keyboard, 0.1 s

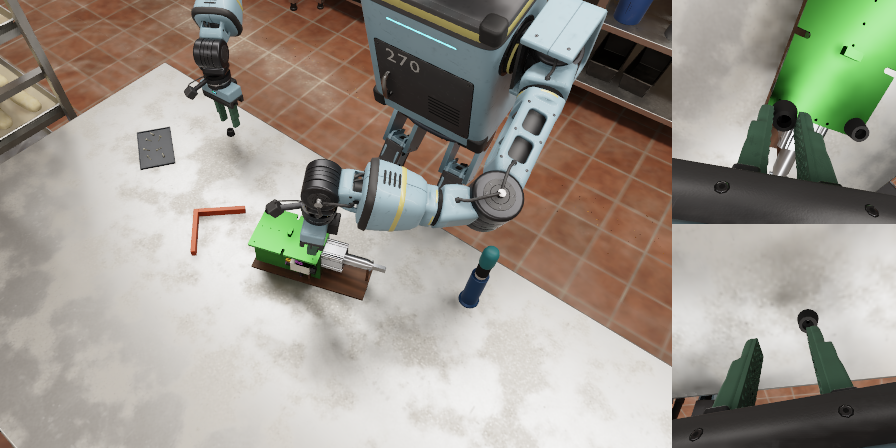R -278 1000 1079, 8 99 -7, -78 11 62, 40. L -28 906 599, -9 99 5, 17 -3 99, 20. Base. Camera 1074, 2 81 58, 100 -2 0

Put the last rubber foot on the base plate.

R> a3 f10 w4 i1 j1 L> f8 s1 l1 x20
